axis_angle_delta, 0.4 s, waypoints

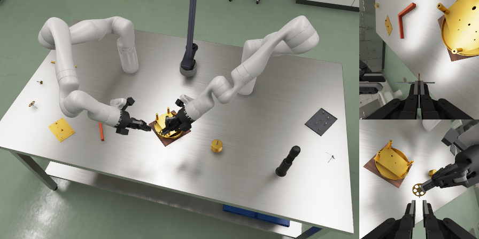R 560 -52 221, -30 64 -71, 19 77 61, 13. L 522 31 176, 30 -64 -71, -30 64 -71, 1. Camera 1139 258 1235, -54 -15 -83, -25 97 -1

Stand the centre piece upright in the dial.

right position: -1.1 2.4 -2.6; rotation: -0.22 0.62 -0.75 7.1
left gripper: 0.0
